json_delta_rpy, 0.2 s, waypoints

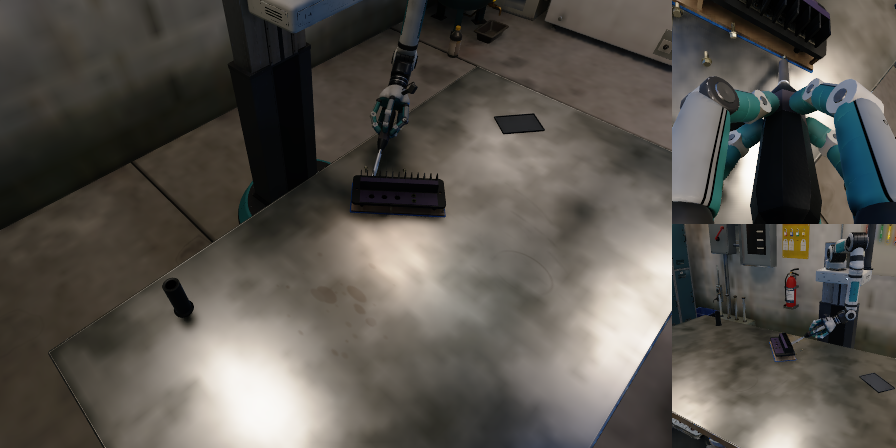R 437 5 92, 37 -78 -51, -93 -27 -25, 26, tips 0 -20 144, 20 -6 145, 12 17 145, -13 18 144, -20 -6 144. Base. Camera 1103 -917 973, -45 47 -76, 73 69 -1

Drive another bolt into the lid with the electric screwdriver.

{"arm": {"position": {"x": 0.8, "y": -2.0, "z": 3.2}, "rotation": {"roll": -0.1, "pitch": -0.1, "yaw": 0.1}, "grip": 0.07, "thumb": {"thumb_x": -1.0, "thumb_y": 20.0, "thumb_z": -13.0}, "index": {"index_x": -33.1, "index_y": 22.9, "index_z": -31.1}, "middle": {"middle_x": -24.8, "middle_y": -32.2, "middle_z": -35.0}, "ring": {"ring_x": 32.9, "ring_y": -26.1, "ring_z": -34.8}, "little": {"little_x": 29.0, "little_y": 5.9, "little_z": -18.9}}, "base": {"forward": 0.0, "left": -0.1, "turn_left": 0.0}}
